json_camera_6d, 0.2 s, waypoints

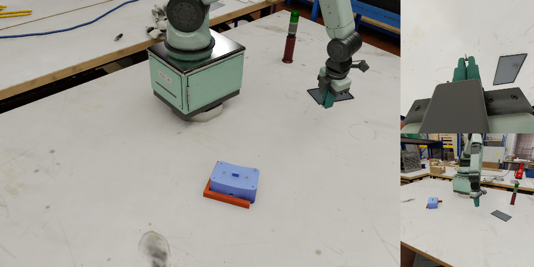R 415 -100 1218, 4 66 75, -40 -68 62, 6. Camera 816, 0 -76 -65
{"arm": {"position": [0.415, -0.100, 1.218], "rotation": [-0.916, 0.326, -0.234, -0.399, -0.679, 0.616], "gripper": 0.006}}

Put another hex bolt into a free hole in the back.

{"arm": {"position": [0.384, -0.076, 1.186], "rotation": [-0.916, 0.374, -0.147, -0.379, -0.682, 0.626], "gripper": 0.004}}
